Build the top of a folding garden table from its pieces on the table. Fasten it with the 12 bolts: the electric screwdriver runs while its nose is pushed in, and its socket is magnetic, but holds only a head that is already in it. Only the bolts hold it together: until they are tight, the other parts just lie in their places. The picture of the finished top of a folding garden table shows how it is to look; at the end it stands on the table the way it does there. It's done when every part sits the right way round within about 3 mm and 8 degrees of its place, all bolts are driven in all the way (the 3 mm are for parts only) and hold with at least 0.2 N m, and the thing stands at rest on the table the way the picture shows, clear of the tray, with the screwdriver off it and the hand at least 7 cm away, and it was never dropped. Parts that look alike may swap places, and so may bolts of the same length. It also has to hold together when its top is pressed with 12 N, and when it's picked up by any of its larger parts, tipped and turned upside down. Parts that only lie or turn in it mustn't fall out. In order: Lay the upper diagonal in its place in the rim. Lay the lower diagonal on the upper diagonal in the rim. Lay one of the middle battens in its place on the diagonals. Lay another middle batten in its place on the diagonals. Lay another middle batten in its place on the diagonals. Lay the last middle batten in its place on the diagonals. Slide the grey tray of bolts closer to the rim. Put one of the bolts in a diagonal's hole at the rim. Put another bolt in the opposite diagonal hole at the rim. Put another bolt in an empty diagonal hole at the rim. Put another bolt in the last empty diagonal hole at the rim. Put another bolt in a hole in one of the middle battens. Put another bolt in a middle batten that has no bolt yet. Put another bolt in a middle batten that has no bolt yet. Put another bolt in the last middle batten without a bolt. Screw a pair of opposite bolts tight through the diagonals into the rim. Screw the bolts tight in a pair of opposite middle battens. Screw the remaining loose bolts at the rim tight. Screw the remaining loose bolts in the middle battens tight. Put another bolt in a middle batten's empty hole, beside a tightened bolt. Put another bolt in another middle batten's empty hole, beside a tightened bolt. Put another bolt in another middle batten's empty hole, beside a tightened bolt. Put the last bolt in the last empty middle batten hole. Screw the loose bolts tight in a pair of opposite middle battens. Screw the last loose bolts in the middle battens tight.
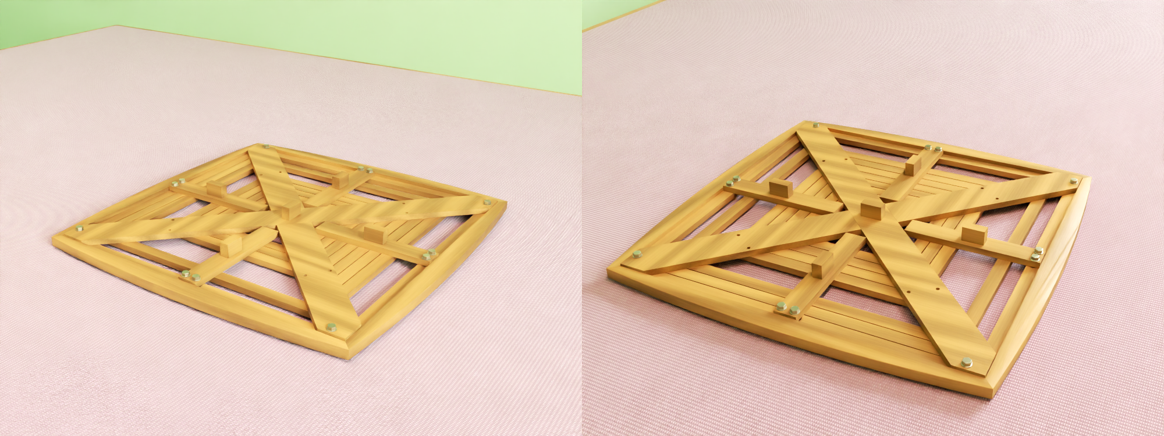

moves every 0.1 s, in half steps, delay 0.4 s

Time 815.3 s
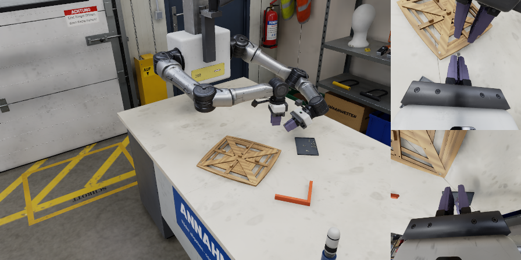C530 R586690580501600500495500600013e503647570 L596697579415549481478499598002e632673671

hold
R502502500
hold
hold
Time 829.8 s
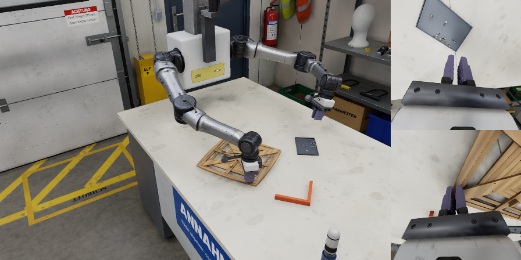C530 R545716512501600500495500600006e481655561 L634692589473596495477499597012e641650674

L498504492500504496500
R500504500 L496508484498510490510
R502506500 L490518470496518484500
R502508500 L485526458496526476500
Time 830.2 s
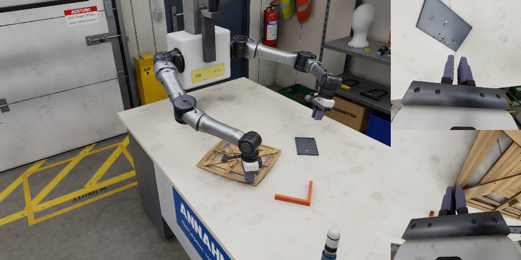C530 R545716512501600500495500600006e481655561 L634692589473596495477499597012e641650674

L479532444496532468500
R500504498 L477534436497538464500
R498504498 L477538434499540464500
L479540436499538464500
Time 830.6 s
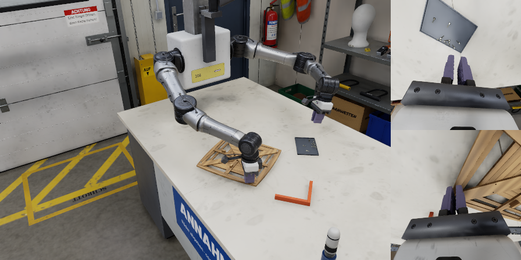C530 R545717512501600501495500600006e481656562 L633695584482598496487502599012e640650670

R496504500 L483542448502532470500
L487542462502524478500
R498504502 L492540478500514486500
R502502502 L496536490500506494500e486508488
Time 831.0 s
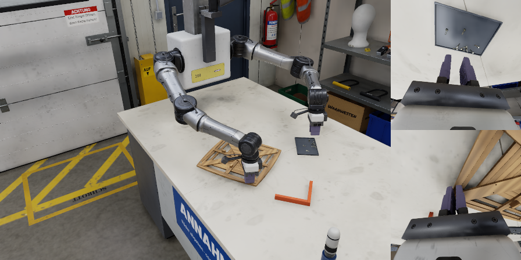C530 R545717512501600501495499600006e482656562 L627703570507600496517503598022e632651657

L500526496
R502502500 L502514500
hold
R500502500500500500515
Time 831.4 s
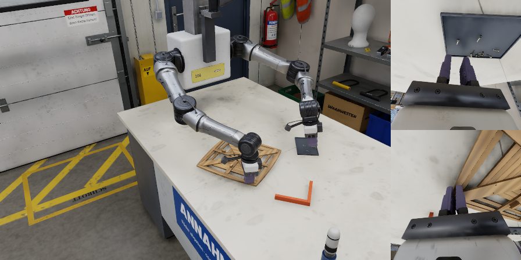C530 R545718512501600500495500600006e481656562 L625713563520598494533499595022e624654647

R500502500500500500506
L500500500
hold
L500500500
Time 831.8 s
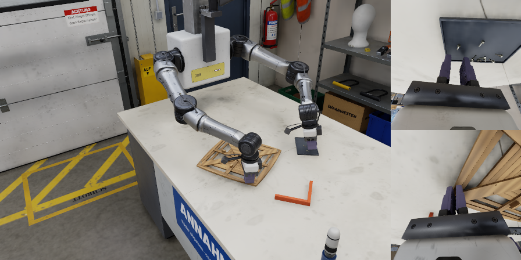C530 R545718512501600501495500600006e482656562 L625715563520598494533499595022e624655647

hold
hold
hold
hold
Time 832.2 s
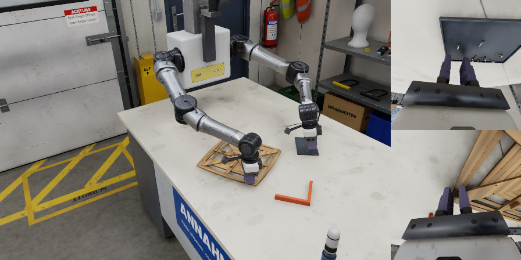C530 R545718512501600501495499600012e482656562 L625715563520598494532499595022e624655647

R500496500
R500490500
R500474500
R500460504500500500504
R498452516
R496452534
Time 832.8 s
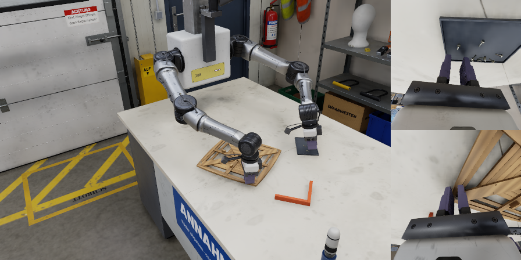C530 R545717512501600501495500600012e482656562 L625715563520598494532499595022e624655647

R495458558
R495464576502500500504
R493470588502500500497
R493472592
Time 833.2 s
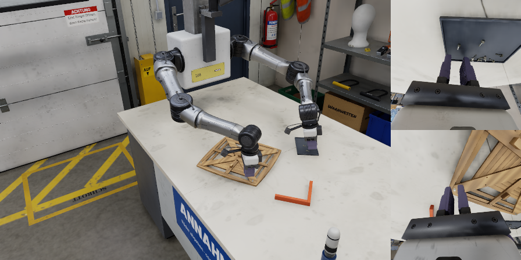C530 R545709515501600500495500600012e478652560 L625715563520598494532499595022e624655647

R493474592
R493472590502500500507
R493472590
R493472590
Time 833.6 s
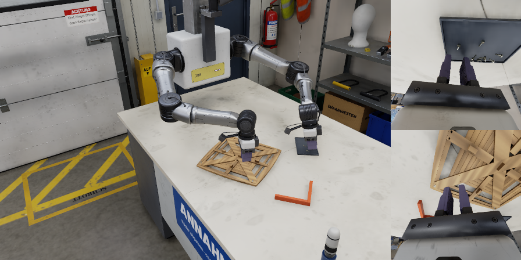C530 R544701532501600500495500600016e466650557 L625715563520598494532499595022e624655647

R493472588
R493472586
R493474584
R493476578
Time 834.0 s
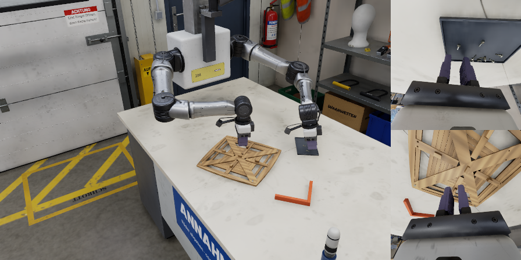C530 R542694554501600500495500600013e459648556 L625715563520598494532499595022e624655647

R495482560
R499488538
R500494516
hold
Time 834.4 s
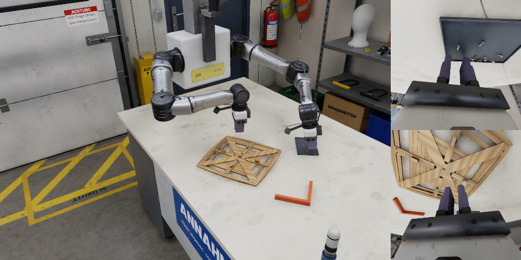C530 R541688570501600501495499600013e459647556 L625715563520598494532499595022e624655647

R500500500
hold
hold
hold
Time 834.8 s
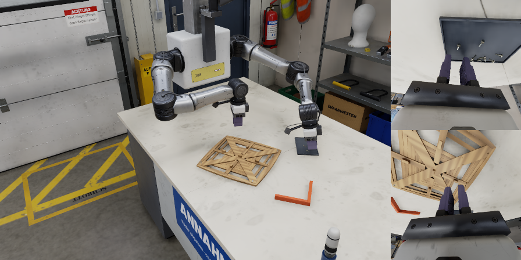C530 R540686577501600501495499600013e461647556 L625715563520598494532499595022e624655647

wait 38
L500500500500500500487
L500506500
L500512502500498498500
L500516502
L498520500500498500500
L498518500
L500514500
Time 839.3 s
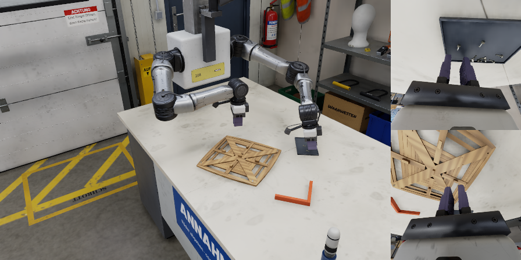C530 R540686577501600501495499600013e461647556 L625716563521598494532499595017e624655647

L502510500
L500508500
hold
L500502500500500500493
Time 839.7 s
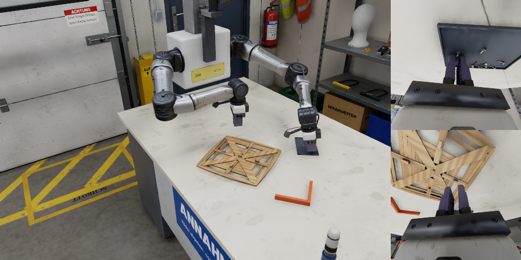C530 R540686577501600501495499600013e461647556 L624719563521598495531499595007e623657647

hold
hold
hold
L500500502
hold
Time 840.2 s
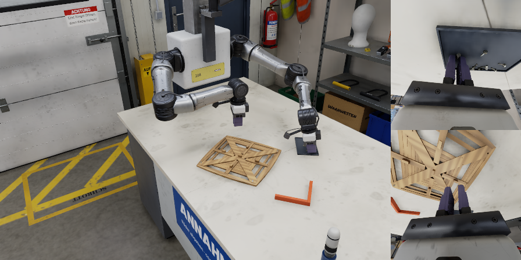C530 R540686577501600501495499600013e461647556 L625721563521598495531499595007e622658646

hold
hold
hold
hold
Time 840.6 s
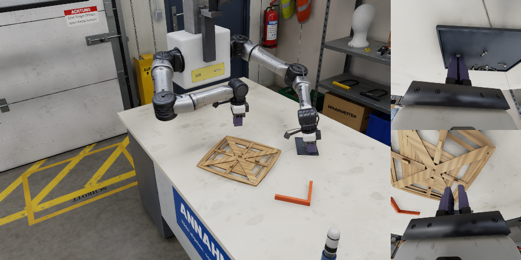C530 R540686577501600501495499600013e461647556 L625721563521598495531499595002e622658646

hold
L500494500
L500488500
L500484500
L500484500
L500488498
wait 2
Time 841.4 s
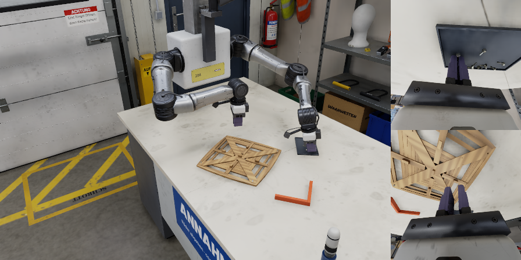C530 R540686577501600501495499600013e461647556 L625720563521598495531499595002e623657647

hold
hold
hold
hold
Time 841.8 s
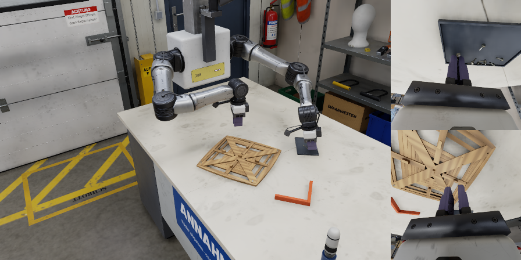C530 R540686577501600501495499600013e461647556 L625717563521598495531499595002e623656647

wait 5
L500494502
L498482502
R508500500 L496470504498496508500
R520500502 L490460508494492522500
R544500503 L482464516493488536500
R568500507 L472476522491484550500
R582500507 L466486526493480558500
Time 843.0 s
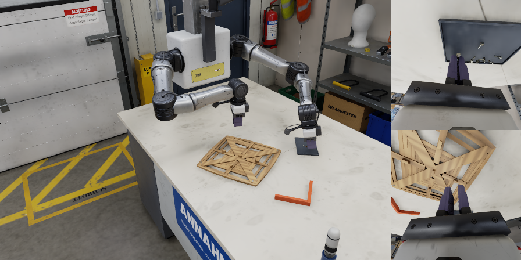C530 R540686577501600501495499600013e461647556 L624715563520598494531499595002e624655647

R584500507 L464486527493480560500e521524544
R578502507 L462484527495480564500
R570504505 L462482527499480566500
R558506505 L462482529503482566500
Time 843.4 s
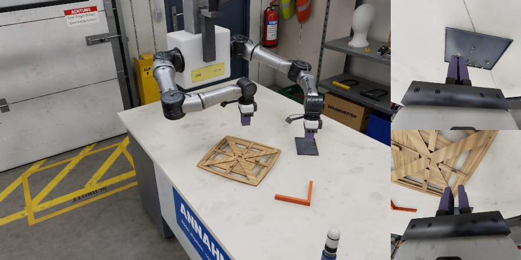C530 R552686578501600501495499600013e470647557 L619708567491599489519512597002e629656654

R548506503 L464482529505484566500
R544506503 L466482526507488564500
R544506503 L466480526507490562500
R544506501 L466482522507492554500e494532522
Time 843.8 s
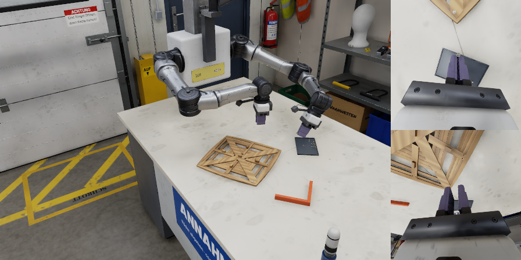C530 R569687579501600501495499600013e486646561 L611703573448584483496517598002e632662663

R546508501 L466486514507494542500
R544508501 L462492505506498526500
R538508501 L460496497502500512500
R530508502 L466500493
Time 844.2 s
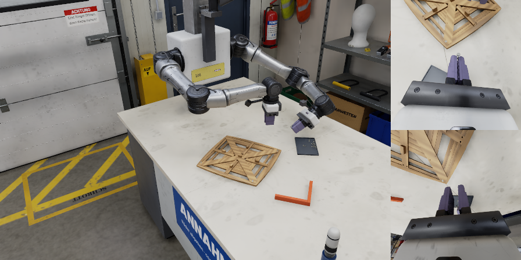C530 R580688580501600501495499600013e498646567 L603698580415549480480504598002e631672671

R522508502 L478500494
R514506502 L488500498
R506504500
R502504500
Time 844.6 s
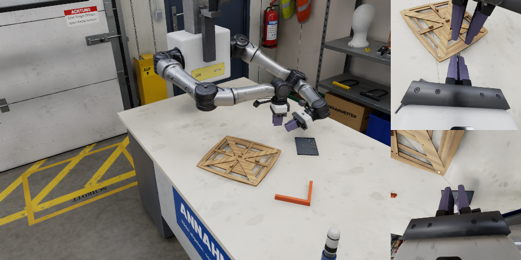C530 R588690580501600501495499600013e505646571 L596697580410538481479499598002e630676671

hold
hold
hold
hold
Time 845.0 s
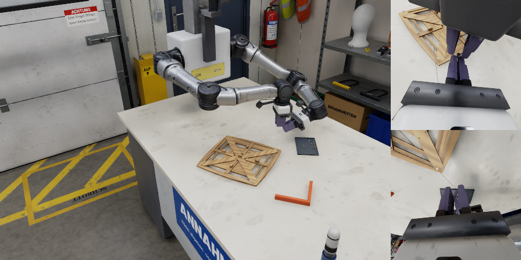C530 R590691580501600501495499600013e508646573 L594697579410538480479499598002e629676671

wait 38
R500500500500500500487
hold
hold
hold
hold
L500500500
hold
hold
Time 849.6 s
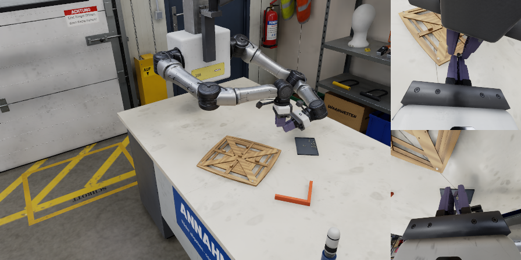C530 R590691580501600501495499600010e508646573 L594697579410538480479499598002e629676671

L500500500500500500515
L500500500500500500510
hold
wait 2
R498496500 L502502500
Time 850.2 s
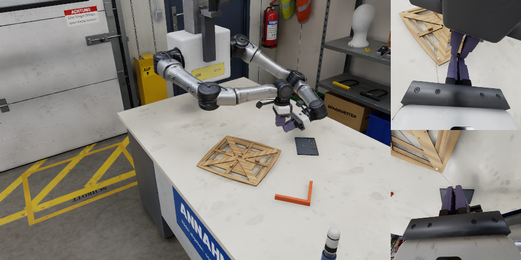C530 R590691580501600501495499600004e508646573 L594697579410538480478499598002e629676671

R496492500 L508504502
R488490502 L518506504
R476490504 L530510508
R456496511 L544508511
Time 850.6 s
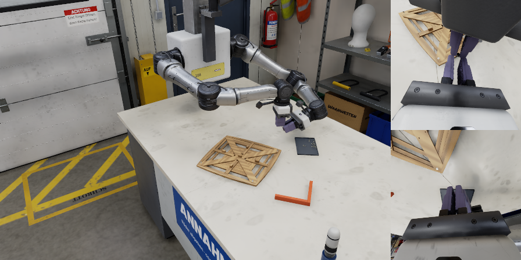C530 R590691580501600501495499600004e508647573 L594697579410538480479499598012e629676671

R436508521 L560502515
R424518527 L568498517502500494500
R418522531500500502500e436530471 L568494517504500484500e522464506
R414526533 L562490515508500468500
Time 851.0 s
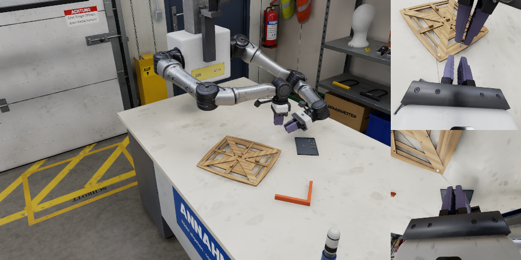C530 R587689580501600501495499600004e505646571 L598698580410538480478499598012e630676671

R414526531 L556488513513500452500
R416526531 L552486513515500442500
R416526531 L554484513515500436500
R418528533 L554482513517500434500
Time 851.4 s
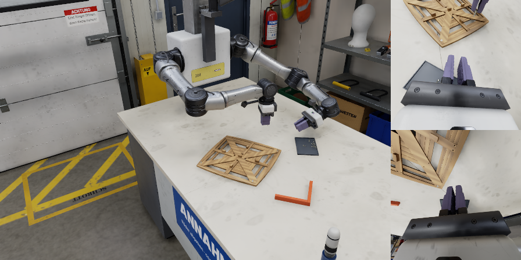C530 R572692586501600500495500600004e492650564 L612698583412544481478499598012e633672673

R418528533 L552480511515500438500
R416528531 L542484509511500452500
R418526527 L526490508508500468500
R434530523 L514494504506500482500
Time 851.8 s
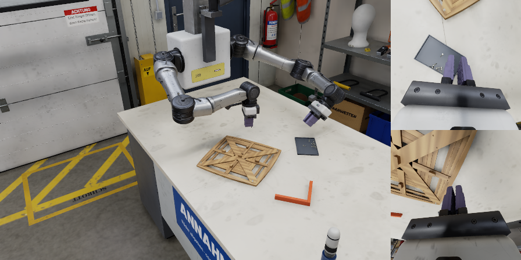C530 R553698593501600500495500600004e477655560 L624696586438577487478499598012e638660674

R456538517
R478540508
R494536504
R500526502
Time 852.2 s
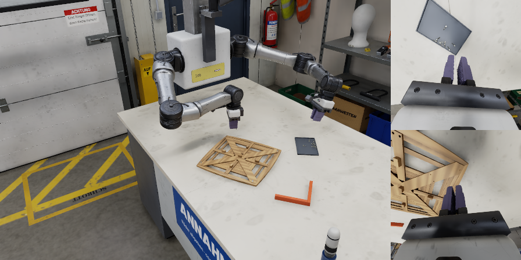C530 R535704600501600500495500600004e464660559 L633692588471595494477499597012e641652674

R500516500
R500508498
hold
R500500500
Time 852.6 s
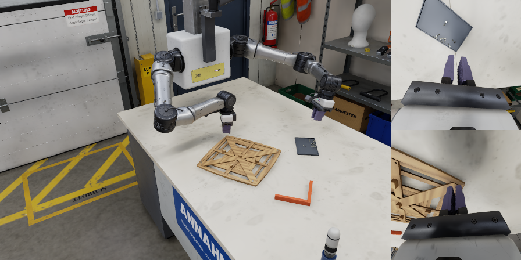C530 R529712603501600501495499600004e458665560 L634692588474596495477498597012e641651673

hold
hold
hold
hold
